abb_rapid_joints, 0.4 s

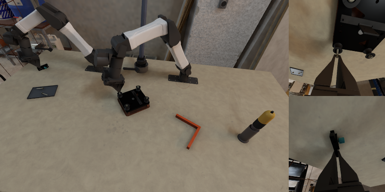R joints -79 30 86 53 79 -46, 141 -707 32, 22 -14 -97, 53 85 -1, 8. L joints 54 33 69 60 90 0, 325 -60 89, 18 -25 -95, 81 59 0, 10. Camera 841 160 618, -68 -11 -73, -17 99 1
T_ROB_R: MoveAbsJ [-78.8,30.1,85.8,53.5,79.4,-45.9], vmax, fine, tool0;
T_ROB_R: g_MoveTo 8.0;
T_ROB_L: MoveAbsJ [53.7,32.5,69.4,60.1,90.2,-0.1], vmax, fine, tool0;
T_ROB_L: g_MoveTo 10.5;

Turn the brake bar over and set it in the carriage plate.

T_ROB_R: MoveAbsJ [-78.4,29.8,82.5,55.9,78.8,-43.7], vmax, fine, tool0;
T_ROB_R: g_MoveTo 0.0;
T_ROB_L: MoveAbsJ [53.7,32.5,69.5,59.9,90.2,-0.2], vmax, fine, tool0;
T_ROB_L: g_MoveTo 0.5;
